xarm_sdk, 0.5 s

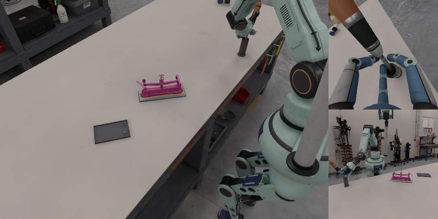R 375 -497 135, -3 -79 -61, -54 53 -66, 21, tips 0 -18 146, 16 9 147, -16 9 146. Base. Camera -14 779 836, 42 -55 -73, -80 -60 -1
arm.set_servo_cartesian([375.4, -497.5, 134.5, -133.1, -26.2, -160.0])
arm.set_gripper_position(123)
arm.move_thumb(0.0, -18.0, 146.4)
arm.move_index(16.0, 9.4, 146.7)
arm.move_middle(-16.0, 8.9, 146.2)
base.move(0.0, 0.0, 0.0)

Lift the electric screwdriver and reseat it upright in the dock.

arm.set_servo_cartesian([374.9, -499.6, 132.3, -133.1, -26.2, -160.0])
arm.move_thumb(0.0, -18.7, 146.5)
arm.move_index(15.8, 9.5, 146.8)
arm.move_middle(-15.1, 8.8, 147.2)
base.move(0.0, 0.1, 0.0)
